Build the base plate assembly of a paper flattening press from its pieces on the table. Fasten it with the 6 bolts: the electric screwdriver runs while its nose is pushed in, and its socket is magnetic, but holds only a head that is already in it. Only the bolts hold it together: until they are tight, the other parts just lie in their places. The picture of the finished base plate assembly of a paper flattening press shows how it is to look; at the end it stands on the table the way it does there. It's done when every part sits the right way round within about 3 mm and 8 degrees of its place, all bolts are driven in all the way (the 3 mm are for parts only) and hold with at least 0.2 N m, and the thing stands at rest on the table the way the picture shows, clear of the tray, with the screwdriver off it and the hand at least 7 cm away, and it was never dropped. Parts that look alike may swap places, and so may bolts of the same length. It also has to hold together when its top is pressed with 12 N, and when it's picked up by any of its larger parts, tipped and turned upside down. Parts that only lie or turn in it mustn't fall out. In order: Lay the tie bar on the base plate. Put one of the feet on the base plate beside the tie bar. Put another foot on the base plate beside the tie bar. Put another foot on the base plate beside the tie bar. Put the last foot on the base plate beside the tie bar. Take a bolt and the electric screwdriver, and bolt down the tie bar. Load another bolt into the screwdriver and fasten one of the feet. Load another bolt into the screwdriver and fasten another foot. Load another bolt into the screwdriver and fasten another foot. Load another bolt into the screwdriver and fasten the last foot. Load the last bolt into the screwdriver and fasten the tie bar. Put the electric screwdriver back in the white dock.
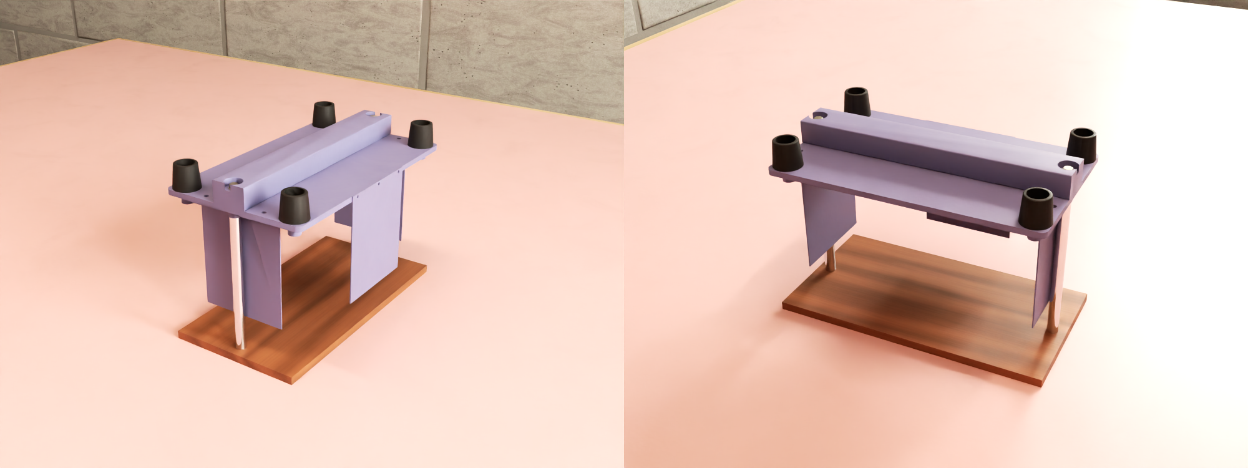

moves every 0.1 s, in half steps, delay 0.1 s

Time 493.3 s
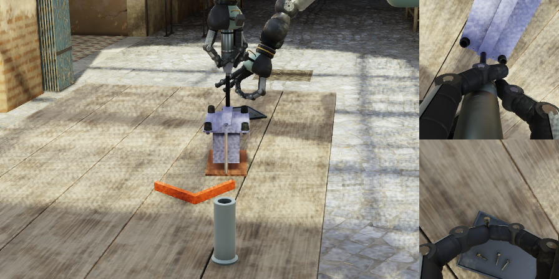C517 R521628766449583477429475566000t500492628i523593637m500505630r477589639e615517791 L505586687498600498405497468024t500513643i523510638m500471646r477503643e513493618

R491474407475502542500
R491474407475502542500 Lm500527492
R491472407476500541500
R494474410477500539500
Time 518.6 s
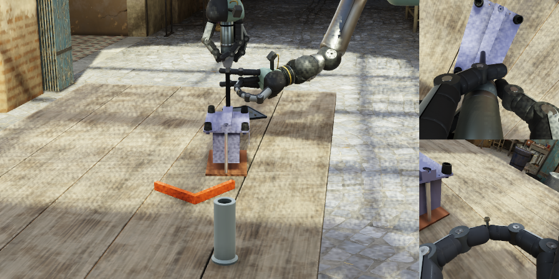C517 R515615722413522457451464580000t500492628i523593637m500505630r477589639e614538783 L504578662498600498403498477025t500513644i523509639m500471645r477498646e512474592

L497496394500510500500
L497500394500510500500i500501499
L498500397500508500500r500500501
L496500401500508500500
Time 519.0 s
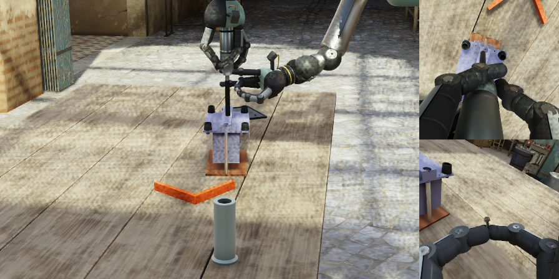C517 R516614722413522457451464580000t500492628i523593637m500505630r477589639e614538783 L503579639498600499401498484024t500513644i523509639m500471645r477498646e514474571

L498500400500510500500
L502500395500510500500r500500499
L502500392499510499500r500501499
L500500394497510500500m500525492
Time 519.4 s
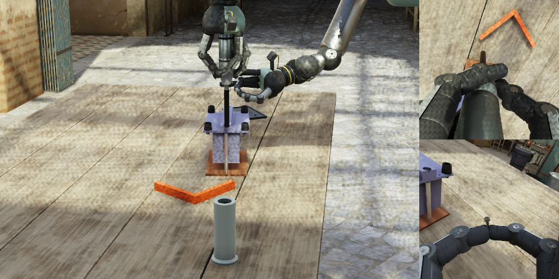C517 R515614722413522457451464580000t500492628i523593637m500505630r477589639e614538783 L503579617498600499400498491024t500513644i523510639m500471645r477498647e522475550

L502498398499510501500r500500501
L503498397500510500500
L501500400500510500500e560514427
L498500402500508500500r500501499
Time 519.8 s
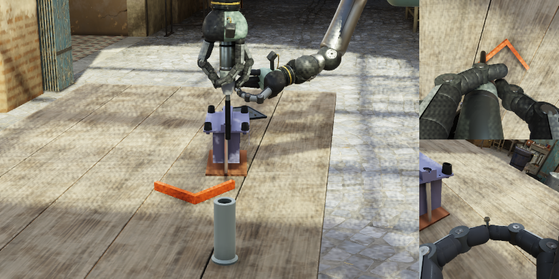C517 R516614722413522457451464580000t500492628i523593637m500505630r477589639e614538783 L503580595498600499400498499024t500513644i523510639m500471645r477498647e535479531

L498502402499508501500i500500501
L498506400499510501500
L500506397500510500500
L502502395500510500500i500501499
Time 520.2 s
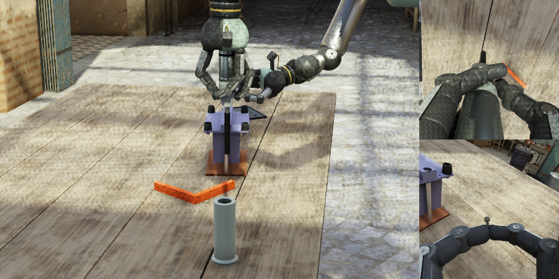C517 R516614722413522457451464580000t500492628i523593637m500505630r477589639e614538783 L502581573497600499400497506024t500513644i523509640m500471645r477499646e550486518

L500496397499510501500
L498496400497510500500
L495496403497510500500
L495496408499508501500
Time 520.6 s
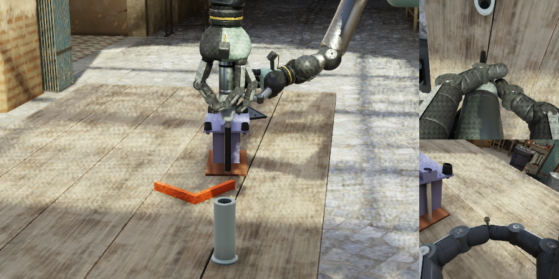C517 R516614722413522457451464580000t500492628i523593637m500505630r477589639e614538783 L501581550497600500401497514024t500513644i523510639m500471645r477499646e563493510

L496498419499508501500
L496502434
L498506458500504500500
L502506483
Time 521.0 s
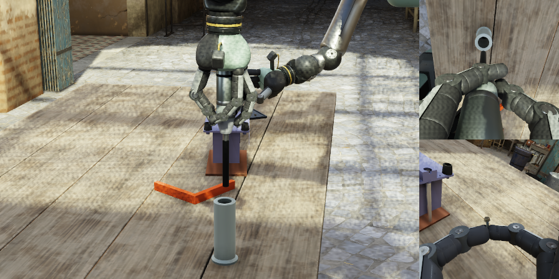C517 R515614722413522457451464580000t500492628i523593637m500505630r477589639e614538783 L500582534497600500402497518024t500513644i523510639m500471645r477499646e569497508

hold
L503496503497500500500
hold
hold
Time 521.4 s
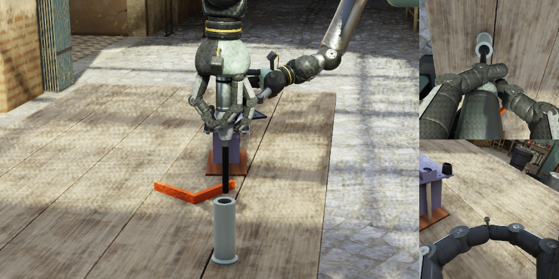C517 R515614722413522457451464580000t500492628i523593637m500505630r477589639e614538783 L500583533497600499402497519024t500513644i523510639m500471645r477499646e569497508

hold
L501496501
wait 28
Lr500501499
hold
Lt500483493
Lr500501500
hold
Lt500483492
Li500502499r500502499
Lm500525492
hold
hold
hold
hold
hold
hold
hold
hold
hold
hold
hold
Lt500482492
hold
hold
hold
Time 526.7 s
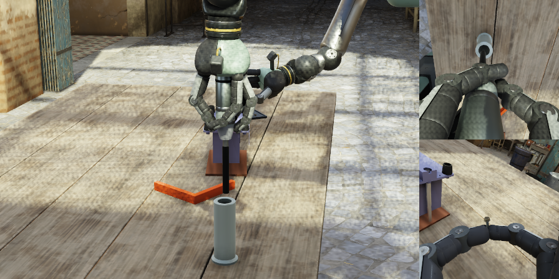C517 R515614722413522457451464580000t500492628i523593637m500505630r477589639e614538783 L500583533497600499402497519024t500513644i523510640m500471646r477499646e568497508

Lm500526492
Lt500482491
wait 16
Li500501500
hold
hold
Li500502499
hold
hold
hold
L503500500
L501504501
L501512501r500501500
L500522500
L500536500
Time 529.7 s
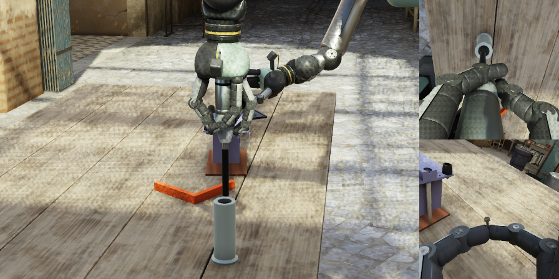C517 R515614722413522457451464580000t500492628i523593637m500505630r477589639e614538783 L500586533497600499402497519024t500513644i523510640m500471646r477499647e568497508

L500546503r500502499
L503554503
L504558501e487512505
Re496500499 L506562500i500502498
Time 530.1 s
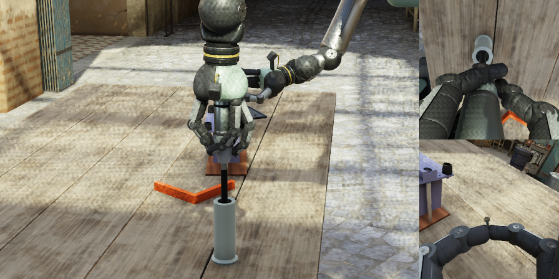C517 R515614722413522457451464580000t500492628i523593637m500505630r477589639e614539783 L499597533497600499402498519024t500513644i523510640m500471646r477499647e565498509

L503562500e482512508
Re494498497 L500552500
L503540500i500502499e489518506
Re496498496 L500522500500500503500
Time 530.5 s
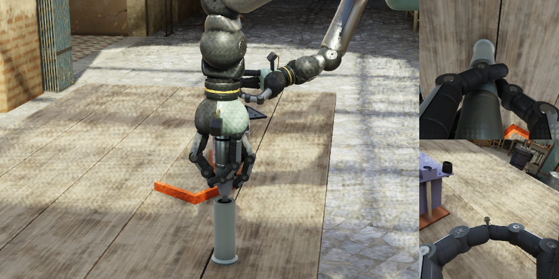C517 R515614722413522457452464580000t500492628i523593637m500505630r477589639e614538784 L499610533497600499402498519024t500513644i523510639m500471646r477499646e560499511

L508518497i500501500e500516500
Re498498496 L507516498t500479488i500498502m500521497r500510494
L507518498t500483491m500517498r500508495e497512503
Re497498497 Lt500493497i500499500m500507499r500502499
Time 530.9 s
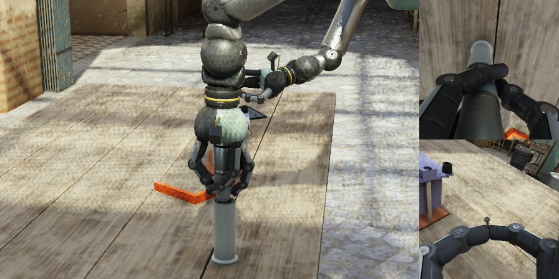C517 R516614722413522457451464580000t500492628i523593637m500505630r477589639e614538784 L499612533496600499402496519024t500513644i523510640m500471646r477502644e560500511

Lt500501501i500501499m500501499r500496503e499510501
Lt500501501i500500499r500495503
Lt500502501m500501499
Li500499500m500500499r500496501
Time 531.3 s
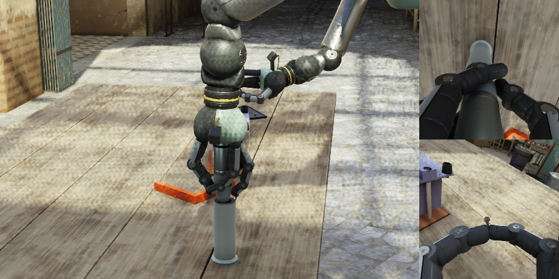C517 R516615722413522457451464580000t500492628i523593637m500505630r477589639e614539784 L499612533496600499402496519027t500514645i523510639m500469646r477501645e560501511

Lt500503500i500496501m500499500r500494501
Lt500508500i500486503m500494500r500487501
Lt500511500i500477505m500489500r500479501
Lt500512500i500460507m500484500r500470500
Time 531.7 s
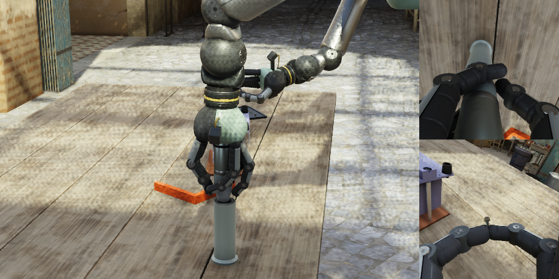C517 R516614722413522457451464580000t500492628i523593637m500505630r477589639e614539784 L499612533496600500402496519035t500518645i523504639m500466646r477494646e560501511

L508516497t500512500i500463504m500482499r500471498
Lt500513500i500459500m500481499r500483500
Lt500511500i500483500m500483498r500492500
Lt500507500i500497501m500487499r500498501
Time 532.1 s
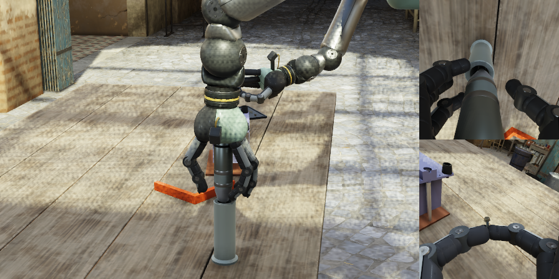C517 R516614722413522457451464580000t500492628i523593637m500505630r477589639e614539784 L499612533496600500402496519070t500532645i523460645m500445646r477465646e560501511

Li500507502m500493499
Lm500499500
Lm500503501
Lm500505501
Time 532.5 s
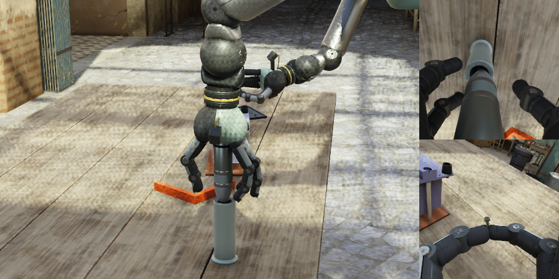C517 R516614722413522457451464580000t500492628i523593637m500505630r477589639e614539784 L499612533496600500402496519083t500537645i523463647m500436645r477464646e560501511

Lm500506501
Lm500506501
Lm500506501
Lm500505501
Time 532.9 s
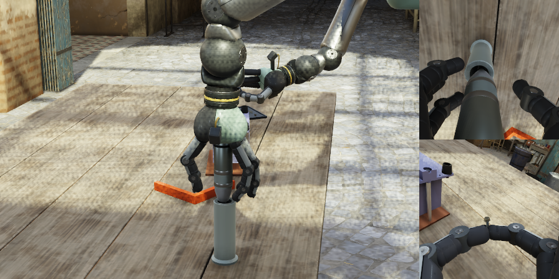C517 R516614722413522457451464580000t500492628i523593637m500505630r477589639e614539784 L499612533496600500402496519077t500537645i523464647m500443646r477464646e560501511

Lm500504500
Lm500503500
hold
hold
hold
hold
Lm500499500
hold
hold
hold
hold
Lm500499500
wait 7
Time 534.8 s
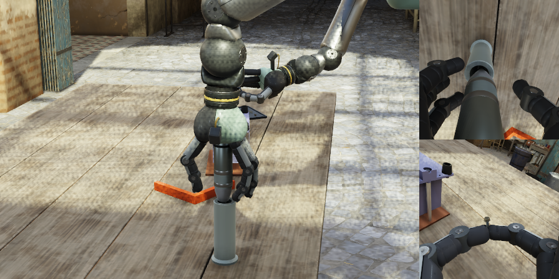C517 R516614722413522457451464580000t500492628i523593637m500505630r477589639e614539784 L499612533496600500402496519074t500537645i523464647m500446646r477464646e560501511

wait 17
Lm500499499
hold
hold
hold
hold
L508512497m500500501
L508506497
L506500497
L504496498
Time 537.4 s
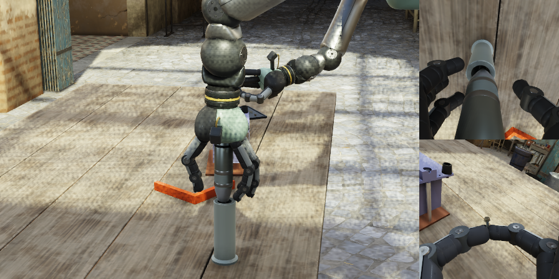C517 R516614722413522457451464580000t500492628i523593637m500505630r477589639e614539784 L499612533496600500402497519074t500537645i523464647m500445647r477464646e561501511

L503496500m500501500
L503496500
Lm500501500
Lm500501500
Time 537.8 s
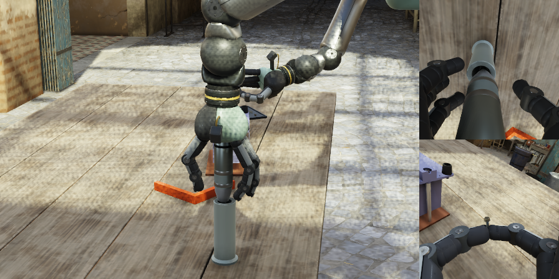C517 R515614722413522457451464580000t500492628i523593637m500505630r477589639e614539784 L499611533497600499402497519074t500537645i523464647m500446647r477464646e561501511

hold
hold
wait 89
L503498500501500499500
L504498498503500497500
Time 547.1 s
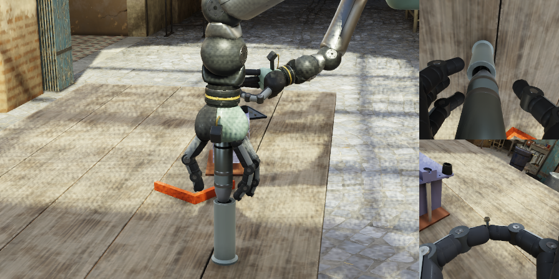C517 R516614722413522457451464580000t500492628i523593637m500505630r477589639e614539784 L499611533497600499402497519073t500537645i523464647m500446647r477464646e561501511

L506498497504500496500
hold
hold
Lm500501500
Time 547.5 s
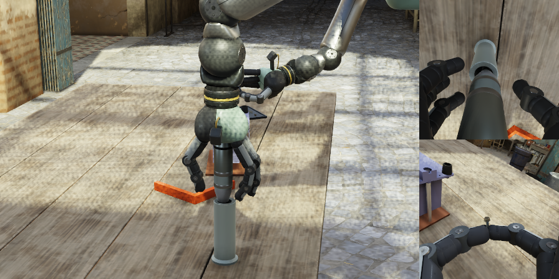C517 R515614722413522457451464580000t500492628i523593637m500505630r477589639e614539784 L500611532499600502402499519073t500537645i523464647m500447647r477464646e561501511

Lt500497500i500503500m500503500r500503500
Lt500495500i500505500m500505500r500505500
Li500505500m500505500
Lt500495500i500505500m500505500r500505500
Lt500495500i500505500m500505500r500504500
Lt500495500i500505500m500505500r500505500
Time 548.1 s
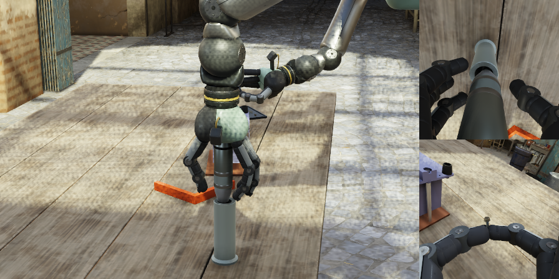C517 R515614722413522457451464580000t500492628i523593637m500505630r477589639e614539784 L500611532499600501402499519062t500532645i523469647m500452647r477469646e561501511

Lt500495500i500505500m500505500r500504500
Lt500495500i500505500m500505500r500504500
Lt500495500i500505500m500505500r500504500
Lt500495500i500505500m500505500r500504500
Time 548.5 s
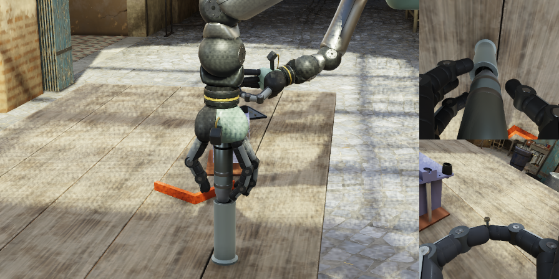C517 R515614722413522457451464580000t500492628i523593637m500505630r477589639e614539784 L500611532499600501402499519051t500527645i523475647m500458647r477474646e561501511

Lt500495500i500505500m500505500r500504500
Lt500495500i500505500m500505500r500504500
Lt500495500i500505500m500505500r500504500
Lt500495500i500505500m500505500r500504500
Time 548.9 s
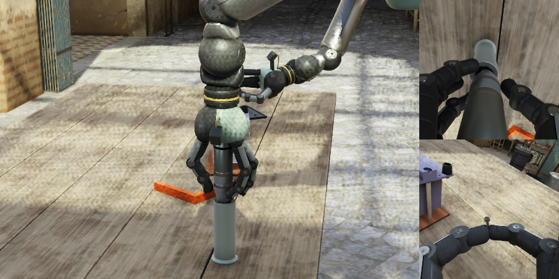C517 R515614722413522457451464580000t500492628i523593637m500505630r477589639e614539784 L500611532499600501402499519040t500521645i523481647m500464647r477479646e561501511

Lt500495500i500505500m500505500r500504500
Lt500500499i500505500m500505500r500504500
Lt500501500i500505500m500505500r500504501
Li500506500m500505500r500504501
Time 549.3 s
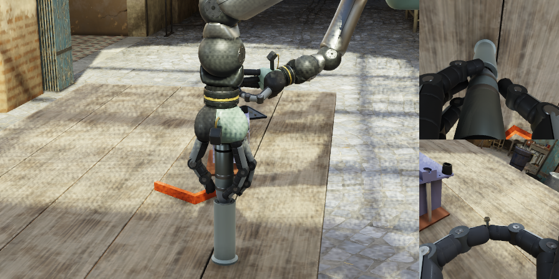C517 R515614722413522457451464580000t500492628i523593637m500505630r477589639e614539784 L500611532499600501402499519032t500519645i523486647m500469647r477483646e561501511

L503496503i500506499m500505500r500505500
Li500507499m500499500r500506500
Li500507499m500499500r500506500
Lr500506500
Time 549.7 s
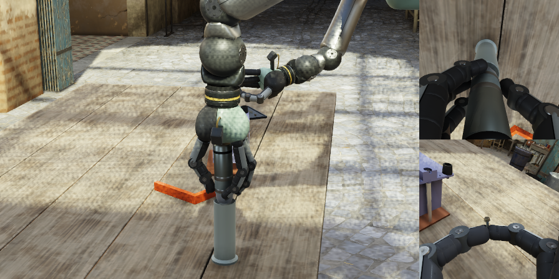C517 R516614722413522457451464580000t500492628i523593637m500505630r477589639e614539784 L500611532499600501402499519032t500521645i523490647m500471647r477489647e561501511

Li500506499r500506500
Lt500491497i500506497m500504499r500504498
Lt500483493i500510495m500509498r500507496
Lt500475489i500514493m500513497r500510494
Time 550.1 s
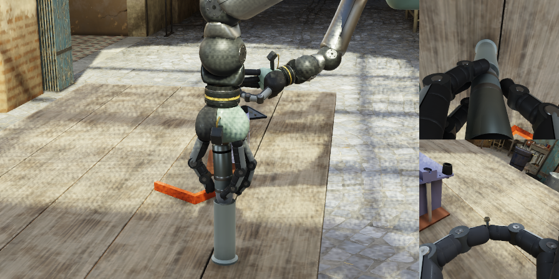C517 R516614722413522457451464580000t500492628i523593637m500505630r477589639e614539784 L500611532499600501402499519030t500519645i523492647m500472647r477494646e561501511

Lt500478490i500512495m500514497r500508496
Li500507497m500518495
Lt500481491i500502500m500521494
Li500500501r500503499
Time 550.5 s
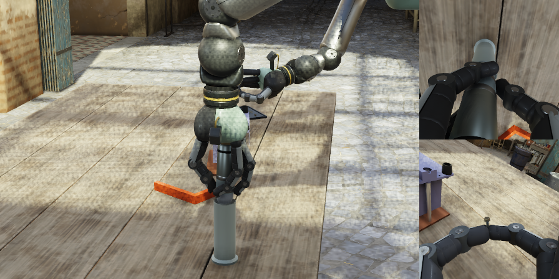C517 R515614722413522457451464580000t500492628i523593637m500505630r477589639e614539784 L500611532499600502402498519027t500514644i523501644m500470647r477500643e561501511

hold
hold
hold
Lr500502500
hold
Li500499500r500502499
hold
hold
Li500499501
hold
Lm500522493
Lr500501500
hold
hold
hold
Li500498501
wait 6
Li500497502r500501500
hold
Lm500522492
